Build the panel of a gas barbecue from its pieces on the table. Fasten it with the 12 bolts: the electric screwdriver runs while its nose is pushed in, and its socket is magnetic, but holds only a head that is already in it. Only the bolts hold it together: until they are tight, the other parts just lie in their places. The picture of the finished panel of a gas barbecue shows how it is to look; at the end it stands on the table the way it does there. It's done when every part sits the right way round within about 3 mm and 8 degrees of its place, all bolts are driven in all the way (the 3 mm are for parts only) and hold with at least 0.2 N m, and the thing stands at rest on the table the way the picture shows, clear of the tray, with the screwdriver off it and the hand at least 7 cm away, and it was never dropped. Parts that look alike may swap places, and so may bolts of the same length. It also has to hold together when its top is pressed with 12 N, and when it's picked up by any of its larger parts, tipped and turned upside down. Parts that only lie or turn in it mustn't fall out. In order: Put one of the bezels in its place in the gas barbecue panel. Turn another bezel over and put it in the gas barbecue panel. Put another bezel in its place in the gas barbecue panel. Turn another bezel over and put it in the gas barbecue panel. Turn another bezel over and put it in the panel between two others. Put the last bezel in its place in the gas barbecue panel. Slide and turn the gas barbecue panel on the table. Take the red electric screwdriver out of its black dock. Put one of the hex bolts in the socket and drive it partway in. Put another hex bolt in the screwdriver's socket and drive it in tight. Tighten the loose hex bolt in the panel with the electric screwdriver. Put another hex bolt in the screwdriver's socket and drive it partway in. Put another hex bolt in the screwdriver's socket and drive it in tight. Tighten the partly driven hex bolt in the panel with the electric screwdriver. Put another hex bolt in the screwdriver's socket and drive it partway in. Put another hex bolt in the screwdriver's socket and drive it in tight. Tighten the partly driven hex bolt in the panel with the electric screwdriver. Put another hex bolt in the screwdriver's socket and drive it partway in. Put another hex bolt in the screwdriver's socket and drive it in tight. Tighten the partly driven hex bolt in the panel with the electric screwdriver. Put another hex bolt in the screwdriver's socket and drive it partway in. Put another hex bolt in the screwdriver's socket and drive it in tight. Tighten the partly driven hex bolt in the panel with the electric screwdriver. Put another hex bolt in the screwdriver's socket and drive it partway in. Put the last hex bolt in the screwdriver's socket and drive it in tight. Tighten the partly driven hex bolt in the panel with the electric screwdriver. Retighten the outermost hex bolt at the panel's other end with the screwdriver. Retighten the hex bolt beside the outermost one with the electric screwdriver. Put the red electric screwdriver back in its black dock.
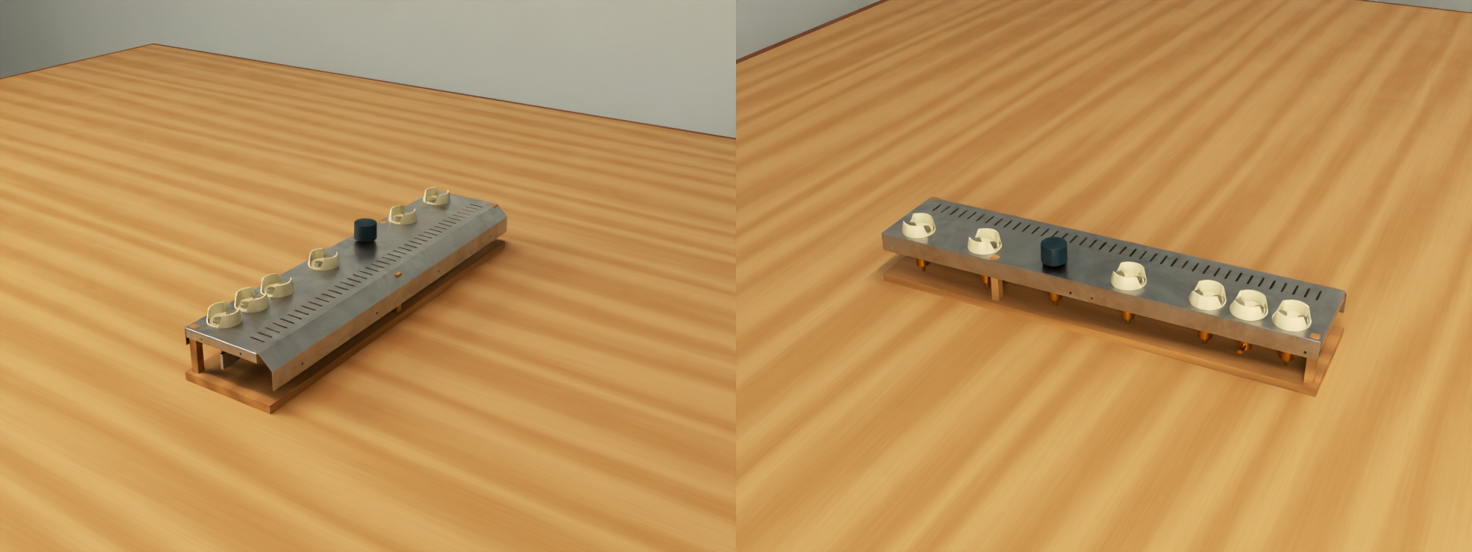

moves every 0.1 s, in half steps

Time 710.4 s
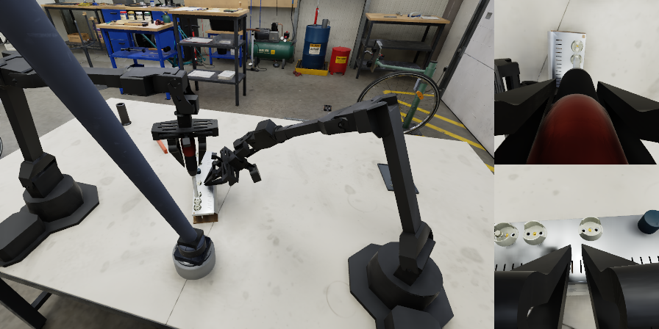C538 R470632397428569491490502599009 L467598376503600495400502491034

hold
hold
L502464499
hold
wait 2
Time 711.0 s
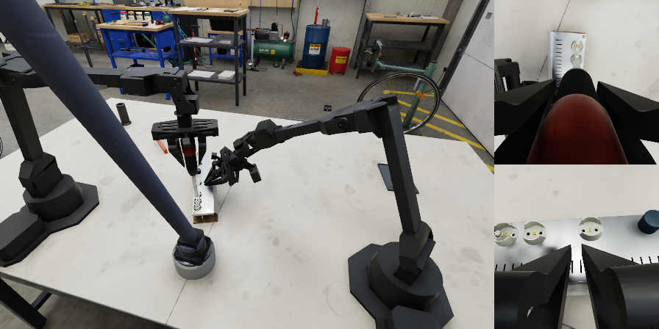C538 R470632397428569491490502599009 L467598376503600495400502491034

hold
hold
hold
hold
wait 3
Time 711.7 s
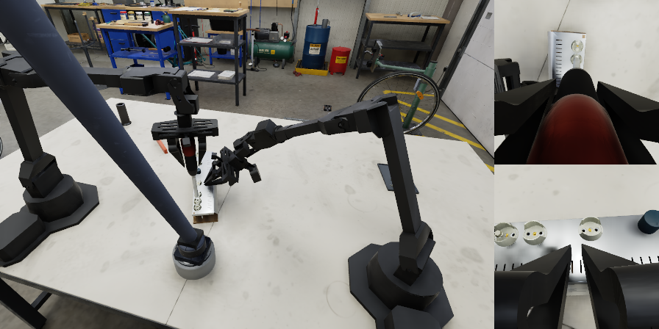C538 R470632397428569491490502599009 L467598376503600495400502491034

hold
hold
hold
hold
hold
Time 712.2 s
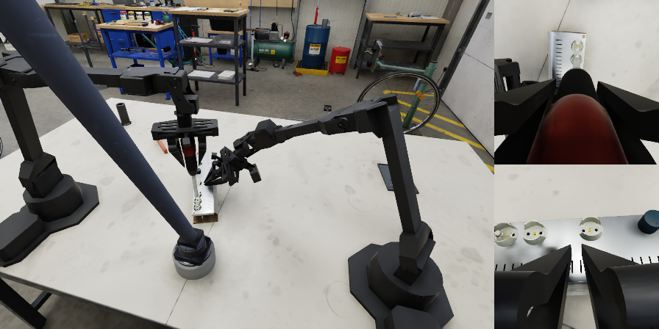C538 R470632397428569491490502599009 L467598376503600495400502491034

hold
hold
hold
hold
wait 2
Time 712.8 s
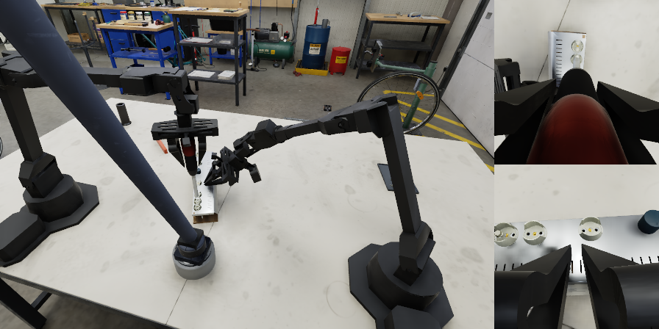C538 R470632397428569491490502599009 L467598376503600495400502491034

hold
hold
hold
hold
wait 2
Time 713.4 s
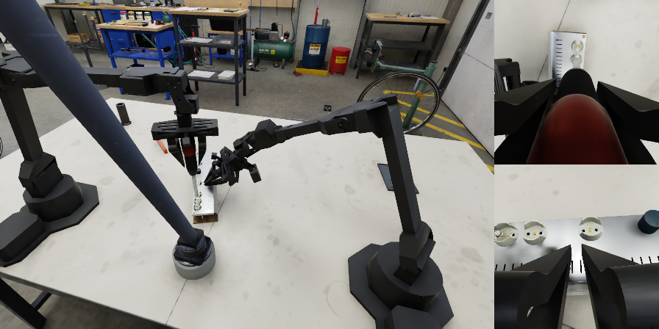C538 R470632397428569491490502599009 L467598376503600495400502491034

hold
hold
hold
hold
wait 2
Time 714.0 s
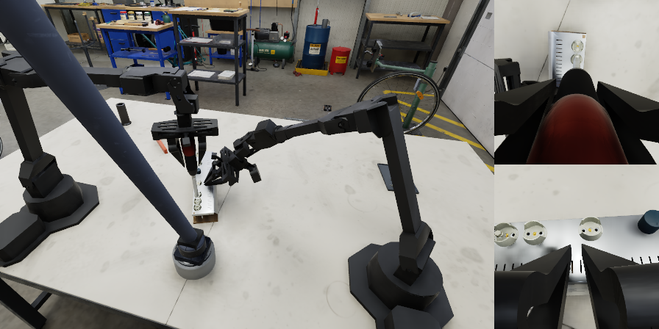C538 R470632397428569491490502599009 L467598376503600495400502491034

hold
hold
hold
hold
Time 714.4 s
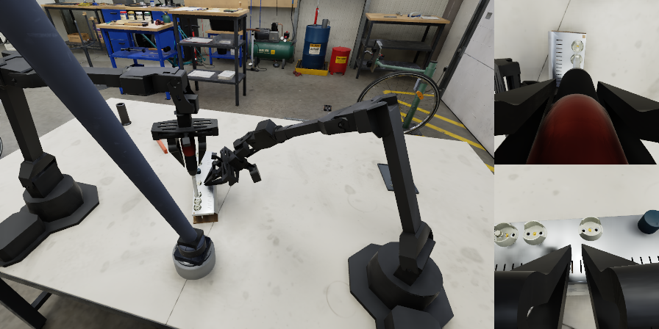C538 R470632397428569491490502599009 L467598376503600495400502491034

hold
hold
hold
hold
hold
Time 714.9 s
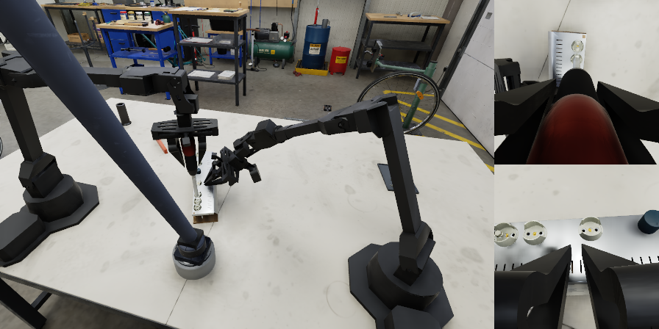C538 R470632397428569491490502599009 L467598376503600495400502491034

hold
hold
hold
hold
hold
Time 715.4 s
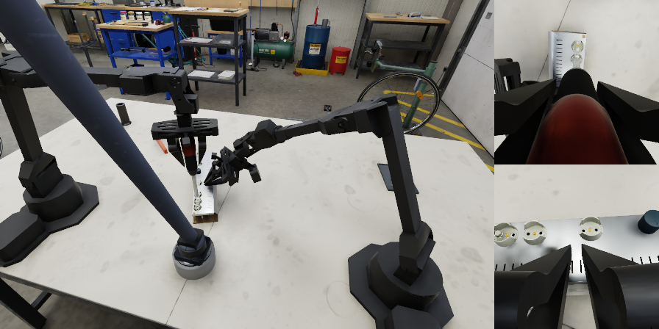C538 R470632397428569491490502599009 L467598376503600495400502491034

hold
hold
hold
hold
hold
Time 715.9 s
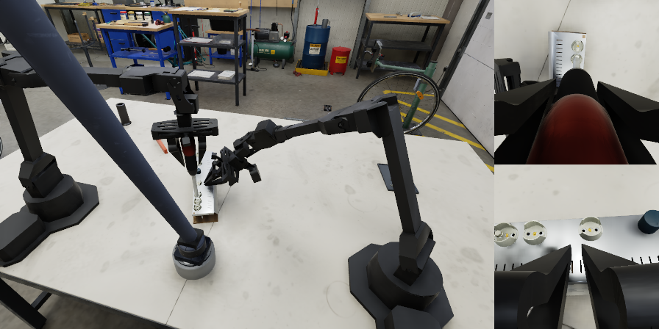C538 R470632397428569491490502599009 L467598376503600495400502491034

hold
hold
hold
hold
hold
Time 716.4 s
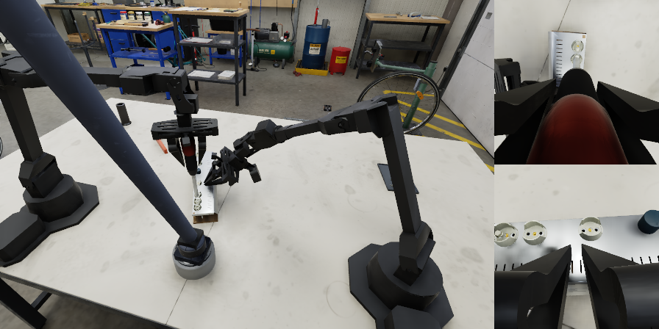C538 R470632397428569491490502599009 L467598376503600495400503491034

hold
hold
hold
hold
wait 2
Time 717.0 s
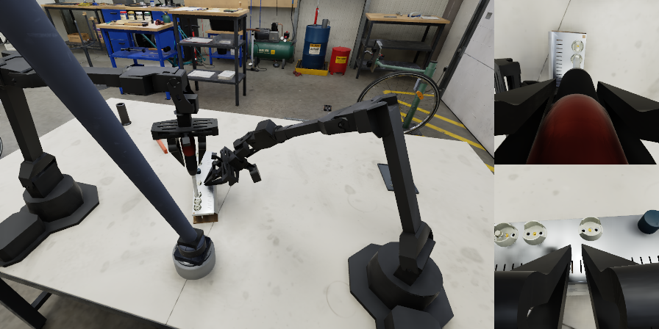C538 R470632397428569491490502599009 L467598376503600495400503491034

hold
R505520494498498494500
R496480501504498502500
R490450507507500507500
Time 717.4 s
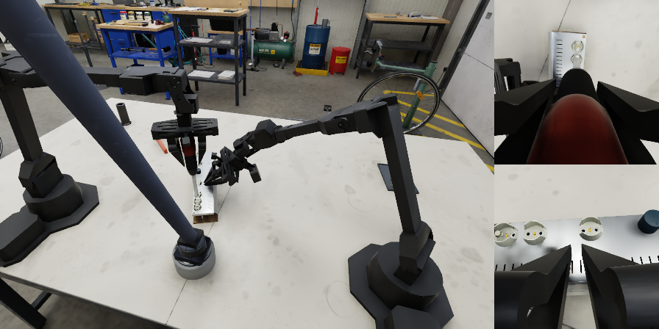C538 R470632397428569491490503599008 L467598376503600495400503491034

R489440508
R494434509
R507426507512496506500
R526426509518492504503
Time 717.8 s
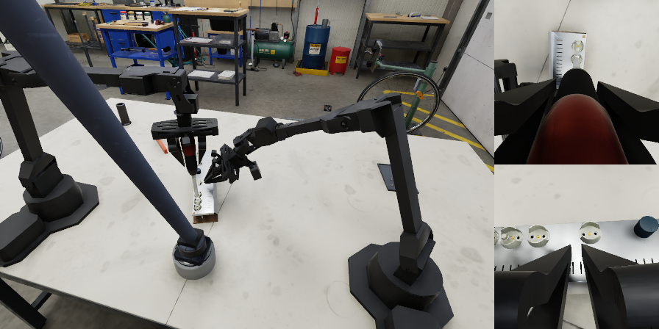C538 R471628397429569491489501599008 L467598376503600495400503491034

R550424511524488502500
R573430512530484498500
R594430511538480495500
R607432509546476492500
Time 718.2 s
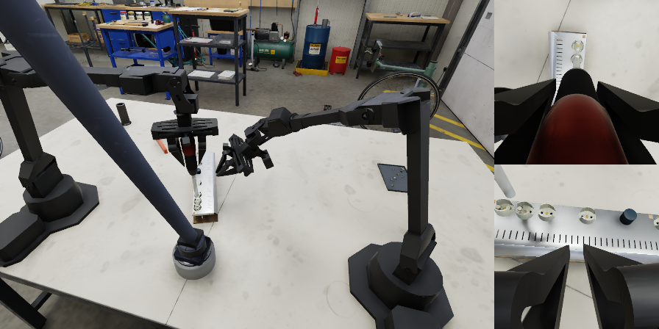C538 R480623398431572494481490598011 L467598376503600495400503491034

R618436506550472491500
R625442506551468488500
R630452510548466485500
R633462513547466483500
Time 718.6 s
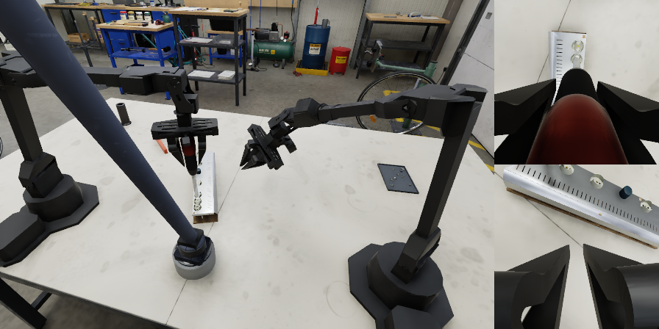C538 R502616399439579503460466585011 L467598376503600495400503491034

R637472515546464482500
R638478514545464480500
R641484514541462478500
R641490514540462476500
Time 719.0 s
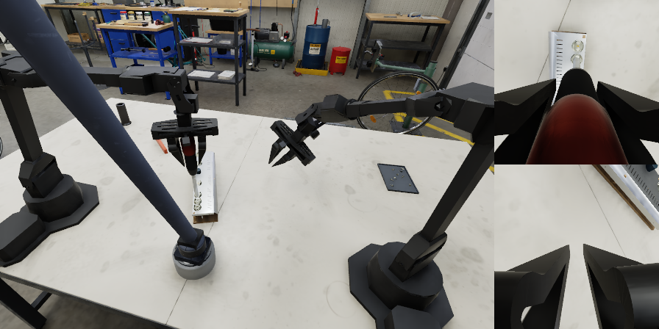C538 R524616401447585509438455564011 L467598376503600495400503491034

R640492513537460476500
R636494511534460475500
R636492511530460473500
R637492512527460473500
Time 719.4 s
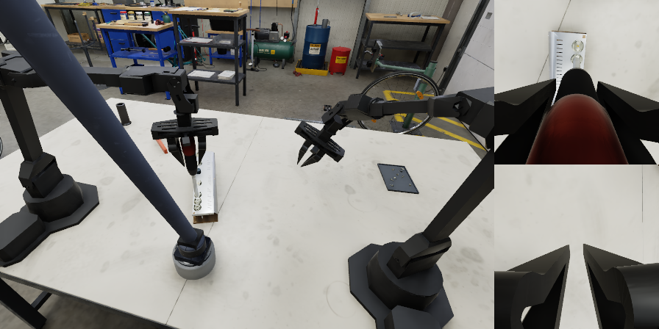C538 R546617403458590512419457539011 L467597376503600495400503491034

R640492513525460472500
R641492512525458472500
R640492510522458472500
R639494508517456473500
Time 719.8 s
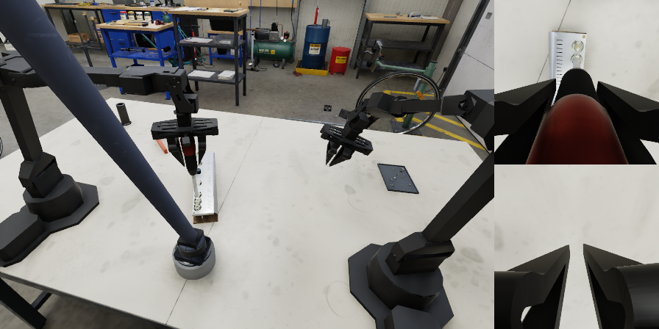C538 R568618405469594514406467513011 L467597376503600495400503491034

R639498511513456473500
R638502517510456473500
R637510520509458474500
R636520518506458474500
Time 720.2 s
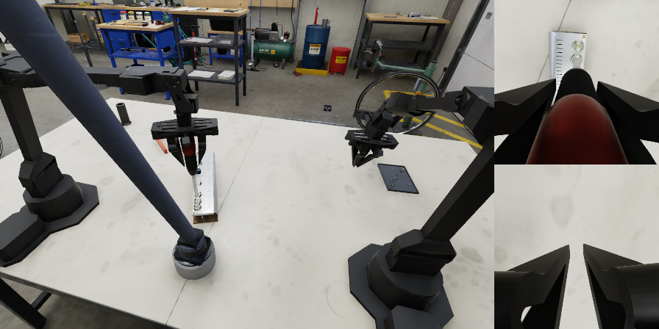C538 R589620406480597511403481486011 L467597376503600495400503491034

R634526515504458475500
R631532514502460476500
R627538515502460479500
R620542517500464480500
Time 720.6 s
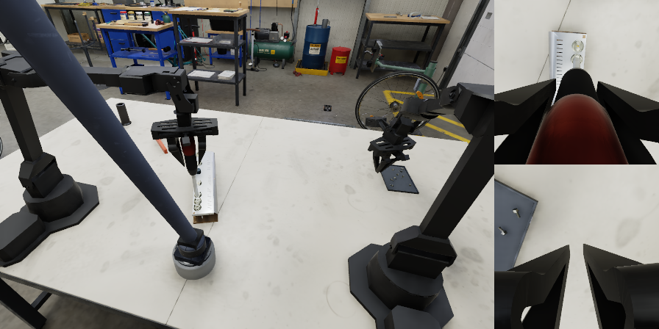C538 R609627406489599507407492463011 L467597376503600495400503491034

R607546515500468483500
R588544513499476486500
R565540512500482490500
R547530511501488492500
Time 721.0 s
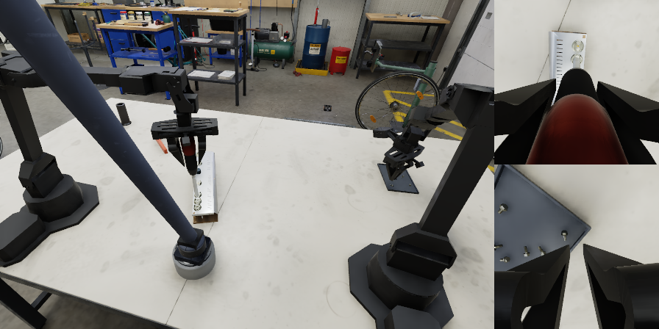C538 R621635406494600503413497451011 L467597376503600495400503491034

R530520511
R518510512
hold
R507498510
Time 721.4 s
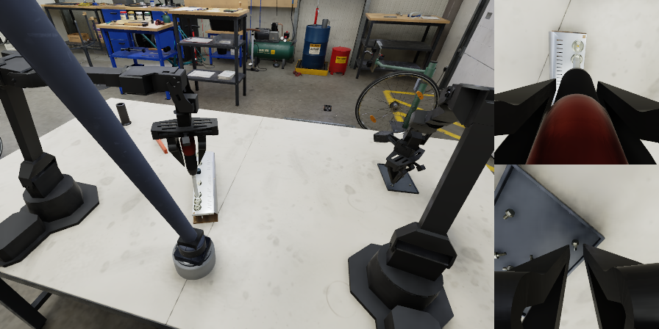C538 R624639407496600503414498449011 L467597376503600495400503491034

hold
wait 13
R505496506502502499500
R502504503502506499500
R503512500500510500500
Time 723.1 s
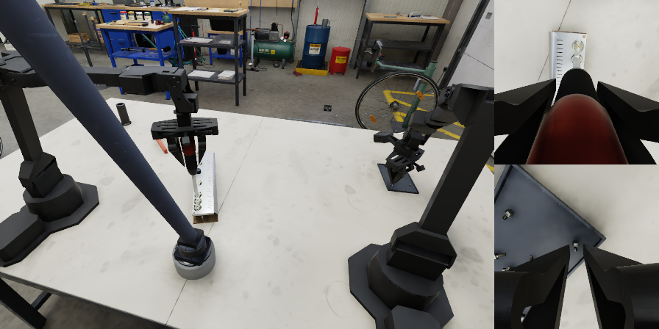C538 R624639407496600503414498450011 L467597376503600495400503491034

R504514502500512500500
R504514499500510500500
R504510499
R504506499
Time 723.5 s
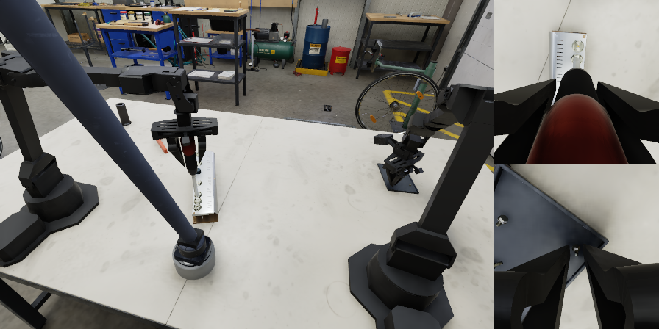C538 R624642407496600503411498454011 L467597376503600495400503491034

hold
hold
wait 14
R501500502500502500497
hold
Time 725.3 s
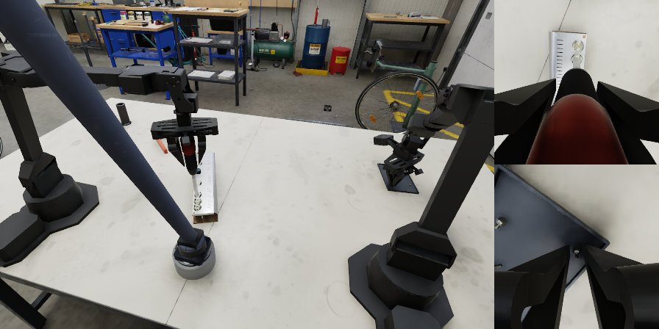C538 R625642407496600503411498454011 L467597376503600495400503491034

hold
R504498502502502499497
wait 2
R507498503
hold
R507498503502504499508
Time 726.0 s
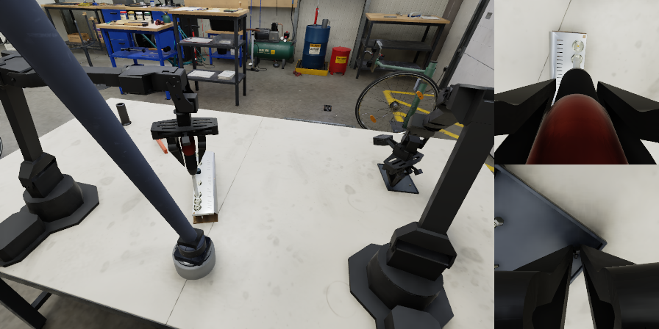C538 R624642406496600502411497454006 L467597376503600495400503491034

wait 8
R506492505503502498500
R507480510506502498500
R508470514508500497500
R511468515
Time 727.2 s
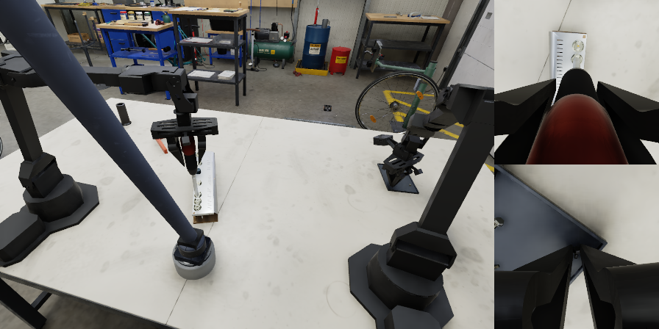C538 R624642406496600502411497454006 L467597376503600495400503491034

R514466512508496497500
R517464513509494496500
R520470510508494497500
R519482509506494498500
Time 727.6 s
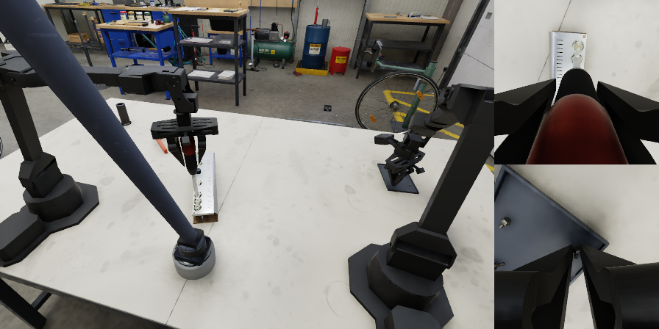C538 R625641406496600502412497452006 L467597376503600495400503491034

R517492507504494499500
R516498508
R511500509
R510500510503498498500
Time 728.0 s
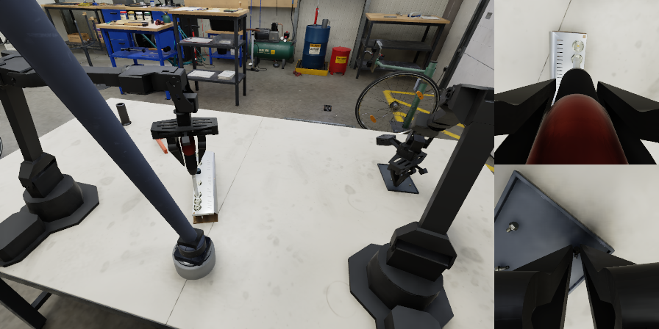C538 R627641406495600502414497449006 L467597376503600495400503491034

hold
hold
hold
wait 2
R505492511504500499515
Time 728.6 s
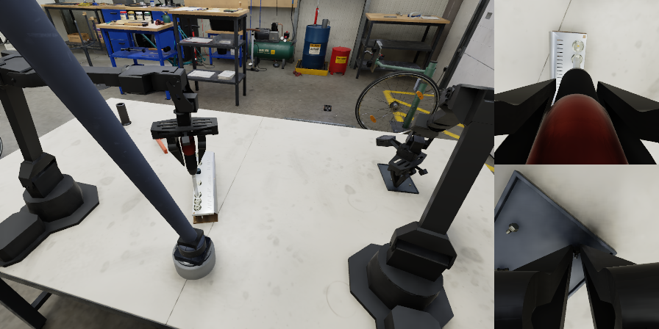C538 R627642406495600502414497449006 L467597376503600495400503491034

R505492511504500499505
hold
R507492510
hold
hold
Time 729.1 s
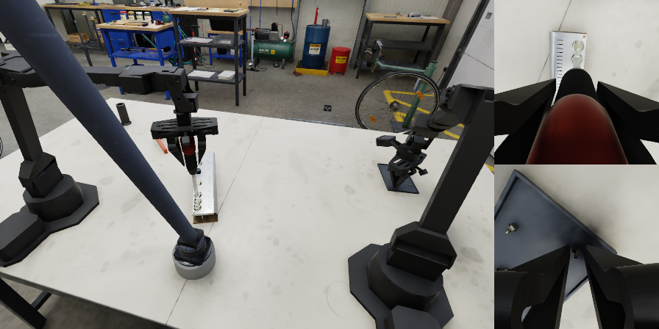C538 R627642406495600502414497449011 L467597376503600495400503491034

hold
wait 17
R502490513503510498500
R498490521503526498500
R496490525505532496500
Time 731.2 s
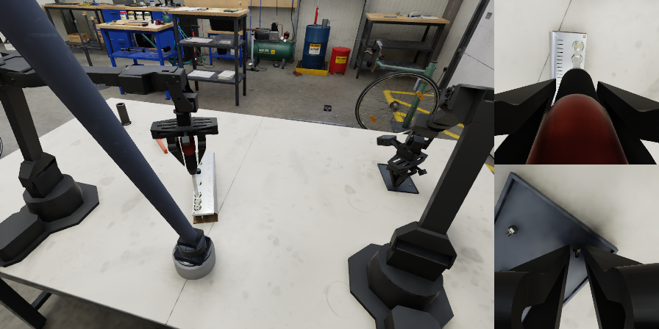C538 R627642406495600502410497457011 L467597376504600495400503491034

R496490525505526496500
R500492520
R503494515
R504498509
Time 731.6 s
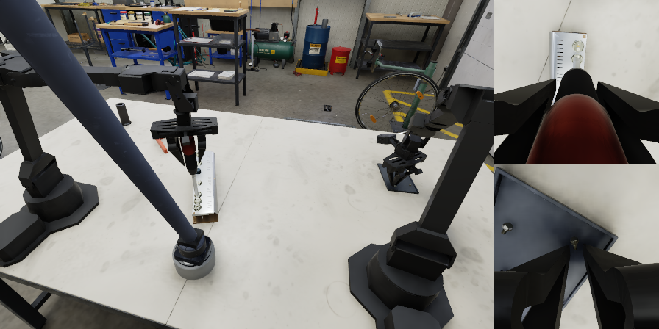C538 R626642408496600503407498464011 L467597376504600495400503491034

R501502504502500499500
R501502502
R500502500
R500502500
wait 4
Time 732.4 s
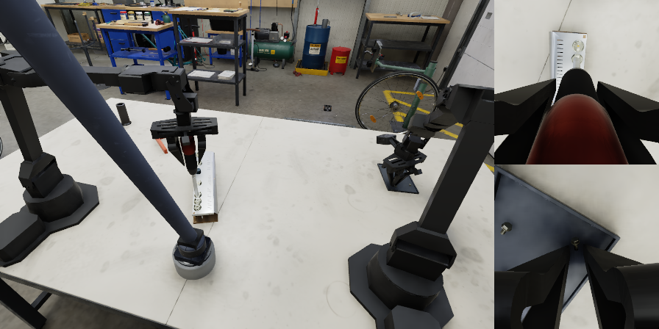C538 R626643408496600503407498464011 L467597376504600495400503491034

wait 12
R501498502
R501490504502500499500
R503486508504500499489
R503484508
hold
hold
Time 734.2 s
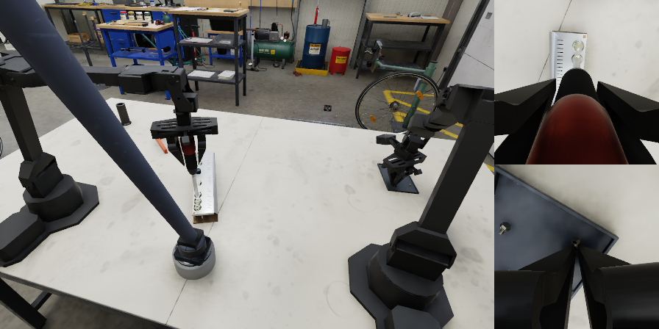C538 R626643408496600503407497464002 L467597376504600495400503491034

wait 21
R504480509 L501470502
R505470511508502497500 L503460508499496491500
R507462513 L506454518499490491500
R506456515 L511452532499480491500
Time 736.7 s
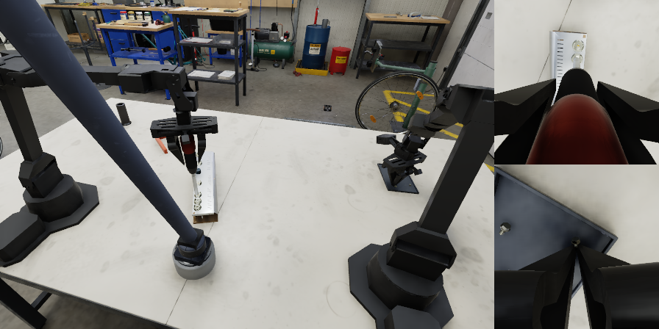C538 R626643408496600503407497464002 L467596377504600495400503491034

R499450516509502499500 L513448552499470491500
R487448517508506501500 L513442569499460491500
R466446515509512506500 L515440586499452491500
R441450508507518513500 L518442598497446492500
